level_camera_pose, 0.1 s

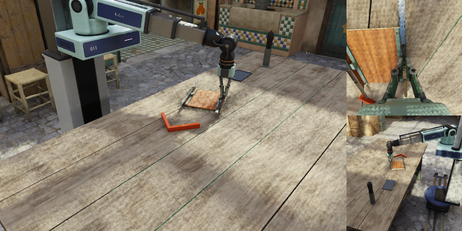R 232 557 1189, 0 100 0, 94 0 -33, 6. Base. Camera 610, 0 50 87, 100 0 0
R558639547500600500594500467006 B500500500

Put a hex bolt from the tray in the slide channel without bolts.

R558639547500600500593500464007
